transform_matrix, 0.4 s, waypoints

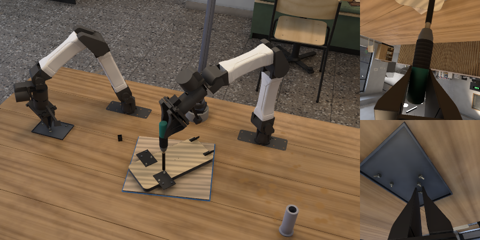R 294 -558 23, -11 -24 -97, 92 -40 0, 9. L 385 -6 221, 63 -57 -53, 67 74 0, 30. Camera 1355 363 1150, -73 -24 -64, -32 95 1
right matrix: 0.382 0.918 -0.107 0.294 0.887 -0.397 -0.238 -0.558 -0.261 -0.003 -0.965 0.023; gripper: 0.009
left matrix: -0.391 0.671 0.629 0.385 0.357 0.741 -0.568 -0.006 -0.848 0.003 -0.530 0.221; gripper: 0.030

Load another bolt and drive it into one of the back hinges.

right matrix: 0.382 0.918 -0.105 0.294 0.886 -0.396 -0.240 -0.558 -0.262 -0.002 -0.965 0.016
left matrix: -0.306 0.689 0.657 0.351 0.276 0.725 -0.631 -0.044 -0.911 -0.011 -0.412 0.261; gripper: 0.020
